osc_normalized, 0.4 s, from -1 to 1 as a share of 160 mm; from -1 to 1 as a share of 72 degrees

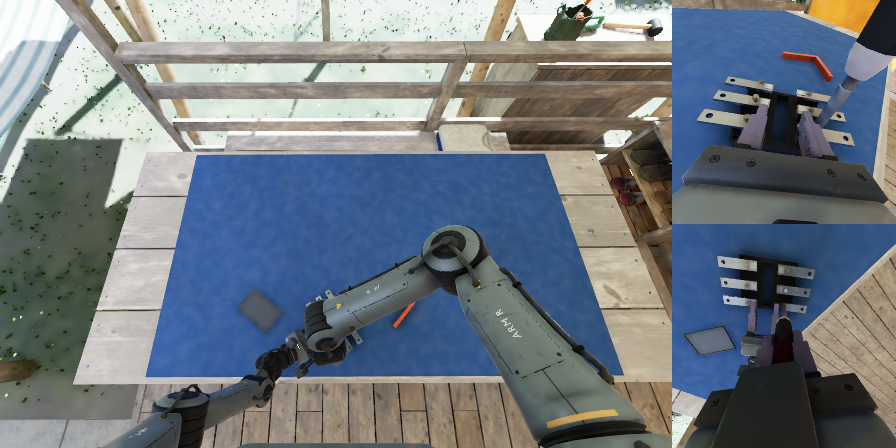R 186 18 218, -1 0 -100, -63 -78 0, 27. L 222 46 59, 52 -78 -36, -83 -56 1, 45. Base. Head 0 68. Camera 217 0 1065, 37 0 -93, 0 -100 0

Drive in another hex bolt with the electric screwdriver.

[0.002, -0.001, 0.035, 0.000, 0.000, 0.000, 0.82, 0.000, 0.000, 0.000, 0.000, 0.000, 0.000, 0.05, 0.000, 0.000, 0.000, 0.000, 0.000]
